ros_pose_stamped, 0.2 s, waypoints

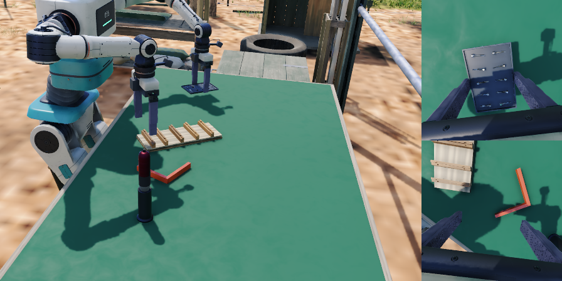R 379 -328 927, 0 0 -100, 57 -82 0, 128. L 470 318 821, 0 0 -100, 61 -79 0, 96. Base. Camera 729 -1654 1598, -9 88 -47, 99 13 6
right_pose: {position: {x: 0.3786, y: -0.3283, z: 0.9271}, orientation: {x: -0.955, y: -0.297, z: -0.001, w: 0.000}}
right_gripper: {position: 0.1280}
left_pose: {position: {x: 0.4702, y: 0.3176, z: 0.8210}, orientation: {x: -0.946, y: -0.323, z: 0.001, w: 0.001}}
left_gripper: {position: 0.0957}
base: {forward: 0.0000, left: 0.0000, turn_left: 0.000}

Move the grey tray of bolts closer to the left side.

right_pose: {position: {x: 0.3783, y: -0.3285, z: 0.9272}, orientation: {x: -0.955, y: -0.297, z: -0.001, w: 0.001}}
left_pose: {position: {x: 0.4687, y: 0.2897, z: 0.8299}, orientation: {x: -0.966, y: -0.260, z: 0.001, w: 0.001}}
left_gripper: {position: 0.0858}
